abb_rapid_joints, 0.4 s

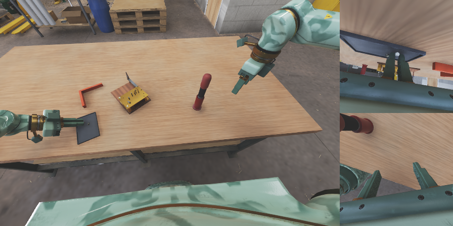R joints 119 62 -108 108 -115 103 -25, 487 -322 183, 1 0 -100, 61 -79 0, 70. L joints 33 77 -47 86 148 -58 107, 470 405 21, 32 -66 -68, 90 44 0, 8. Torso joints 249. Base. Camera 174 -6 510, 54 -5 -84, -9 -100 0
T_ROB_R: MoveAbsJ [118.9,61.6,-107.5,107.6,-115.2,102.9,-24.9], vmax, fine, tool0;
T_ROB_R: g_MoveTo 70.0;
T_ROB_L: MoveAbsJ [33.4,77.4,-47.4,86.4,148.4,-58.3,106.6], vmax, fine, tool0;
T_ROB_L: g_MoveTo 8.2;
Set_torso [249.3];
Set_base [0.0,0.0,0.0];

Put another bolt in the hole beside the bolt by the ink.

T_ROB_L: MoveAbsJ [34.0,79.3,-47.0,88.7,148.1,-58.3,108.0], vmax, fine, tool0;
T_ROB_L: g_MoveTo 0.2;
